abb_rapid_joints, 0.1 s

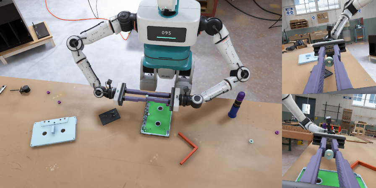R joints 73 61 -115 99 14 55 -137, 386 -90 152, 1 100 0, 100 -1 -1, 33. L joints 33 39 -62 102 143 -37 83, 386 -64 155, 0 -100 0, -100 0 0, 20. Torso joints 330. Base. Camera 1151 72 1210, -59 -14 -80, -16 99 -5
T_ROB_R: MoveAbsJ [73.2,61.1,-114.8,99.3,14.3,54.6,-137.0], vmax, fine, tool0;
T_ROB_R: g_MoveTo 32.7;
T_ROB_L: MoveAbsJ [33.2,39.3,-61.8,102.0,142.6,-36.8,83.4], vmax, fine, tool0;
T_ROB_L: g_MoveTo 20.5;
Set_torso [330.0];
Set_base [0.0,0.0,0.0];

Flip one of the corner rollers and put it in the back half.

T_ROB_R: MoveAbsJ [73.2,61.2,-114.8,99.1,14.2,54.9,-136.9], vmax, fine, tool0;
T_ROB_R: g_MoveTo 35.6;
T_ROB_L: MoveAbsJ [33.2,39.4,-61.9,102.1,142.4,-36.7,83.4], vmax, fine, tool0;
T_ROB_L: g_MoveTo 0.0;
